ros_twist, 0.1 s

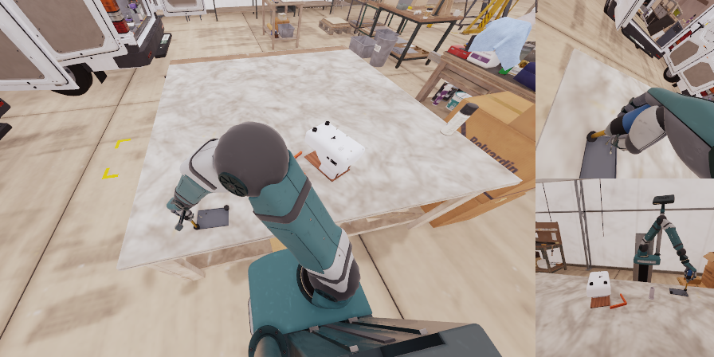R 371 428 141, 2 -9 -100, 53 85 -6, 27, tips 14 25 124, 24 68 125, 7 67 126. Base. Camera 12 160 800, 59 -10 -80, -17 -99 0

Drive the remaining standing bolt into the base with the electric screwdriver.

twist: {linear: {x: 0.001, y: 0.003, z: -0.005}, angular: {x: 0.00, y: 0.00, z: 0.00}}
gripper: {position: 0.013}
thumb: {thumb_x: 0.000, thumb_y: 0.000, thumb_z: 0.000}
index: {index_x: 0.000, index_y: 0.000, index_z: 0.000}
middle: {middle_x: 0.000, middle_y: 0.000, middle_z: 0.000}
cmd_vel: {linear: {x: 0.000, y: 0.000}, angular: {z: 0.00}}
